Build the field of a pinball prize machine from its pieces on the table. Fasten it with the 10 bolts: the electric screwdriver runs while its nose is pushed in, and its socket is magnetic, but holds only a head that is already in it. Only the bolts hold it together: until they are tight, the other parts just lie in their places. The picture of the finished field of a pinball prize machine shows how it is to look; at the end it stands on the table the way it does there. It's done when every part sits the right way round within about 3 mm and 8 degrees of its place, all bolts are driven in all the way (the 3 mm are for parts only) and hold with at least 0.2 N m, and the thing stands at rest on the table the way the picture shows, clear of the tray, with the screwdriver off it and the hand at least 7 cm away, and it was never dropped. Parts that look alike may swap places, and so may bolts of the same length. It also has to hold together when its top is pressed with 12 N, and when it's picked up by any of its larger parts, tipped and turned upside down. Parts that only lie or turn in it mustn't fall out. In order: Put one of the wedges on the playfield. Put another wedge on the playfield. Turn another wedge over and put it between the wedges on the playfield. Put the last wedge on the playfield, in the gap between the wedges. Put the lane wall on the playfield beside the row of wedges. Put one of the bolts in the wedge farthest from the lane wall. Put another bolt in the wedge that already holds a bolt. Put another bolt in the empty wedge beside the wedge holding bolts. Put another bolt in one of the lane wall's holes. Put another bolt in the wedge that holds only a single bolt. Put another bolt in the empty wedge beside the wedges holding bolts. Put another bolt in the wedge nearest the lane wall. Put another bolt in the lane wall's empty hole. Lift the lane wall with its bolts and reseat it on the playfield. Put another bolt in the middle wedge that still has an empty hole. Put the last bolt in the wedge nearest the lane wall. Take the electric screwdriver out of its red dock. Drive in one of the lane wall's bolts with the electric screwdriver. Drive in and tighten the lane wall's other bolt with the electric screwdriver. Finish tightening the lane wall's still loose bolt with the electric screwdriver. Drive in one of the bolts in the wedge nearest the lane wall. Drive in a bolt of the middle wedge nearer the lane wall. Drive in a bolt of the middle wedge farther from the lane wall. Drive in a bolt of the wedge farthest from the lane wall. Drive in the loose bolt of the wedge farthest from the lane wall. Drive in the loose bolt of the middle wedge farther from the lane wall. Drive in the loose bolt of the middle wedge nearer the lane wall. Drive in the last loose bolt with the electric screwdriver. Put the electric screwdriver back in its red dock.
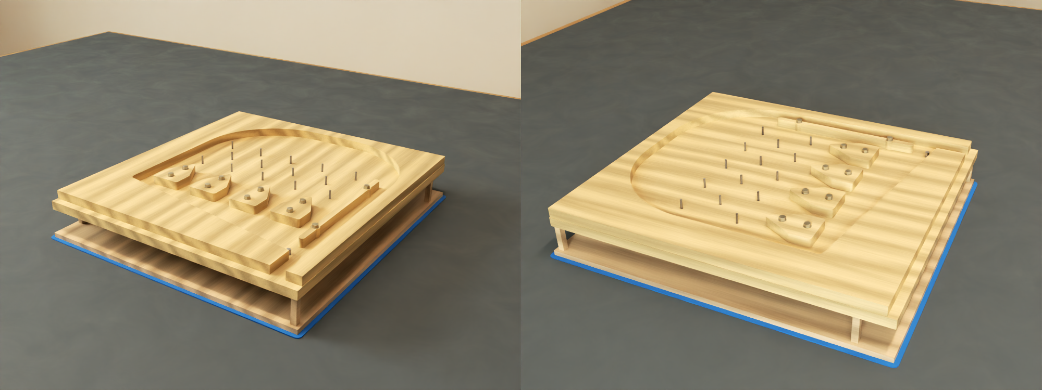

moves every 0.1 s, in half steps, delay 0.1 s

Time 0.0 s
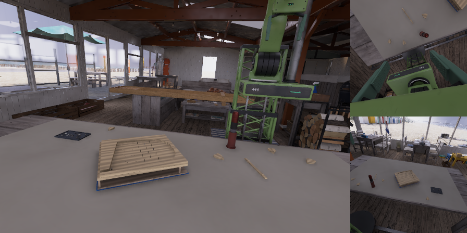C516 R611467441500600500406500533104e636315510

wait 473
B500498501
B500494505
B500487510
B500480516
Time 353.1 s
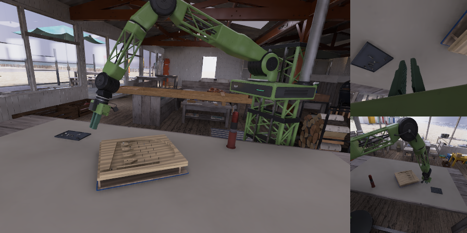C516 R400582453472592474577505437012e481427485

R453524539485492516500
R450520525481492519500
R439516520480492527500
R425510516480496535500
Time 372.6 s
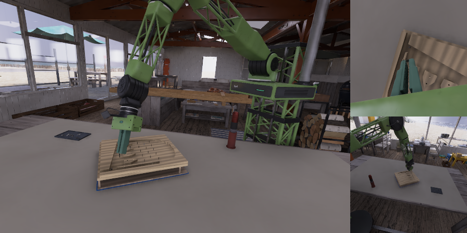C516 R458579382491590458419518555006e506419439

R515516488502486504500
R507508493
R504502498500498500500
R502500501
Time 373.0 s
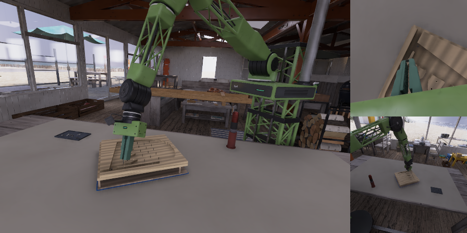C516 R461583379493591459412514546006e507421435

hold
hold
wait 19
R501502498
R501506498499500502500
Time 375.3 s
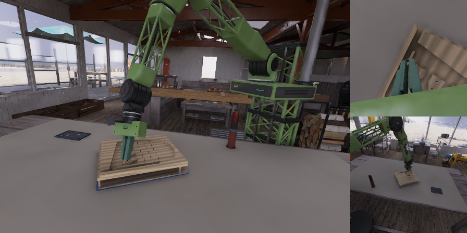C516 R461583379493591459412514546006e507421435

R503508499
R502506501499500502500
R500504500
R500506500
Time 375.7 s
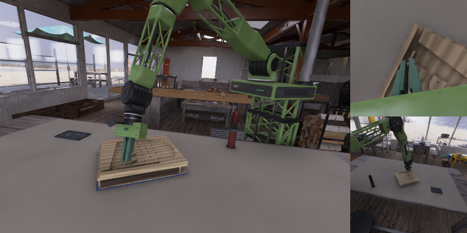C516 R462584379492591458412513546006e507422435

R500506500
R500506500
R500504500
R500504500
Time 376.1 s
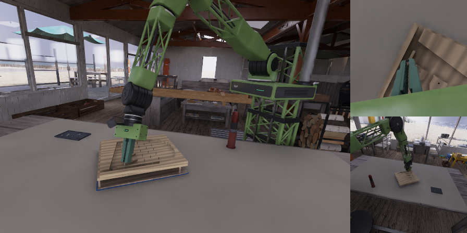C516 R462585379492591458412513546006e506423435

hold
hold
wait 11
R498500499
R498502499500500500514
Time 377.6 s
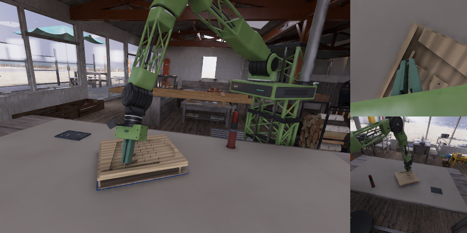C516 R462586379492591458412513546006e506423435

R498502499500500500506
hold
hold
hold
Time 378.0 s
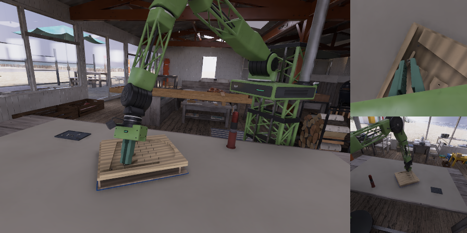C516 R461586379492591458412513546013e506423435

hold
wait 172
R500496500
R500488500
R500474500
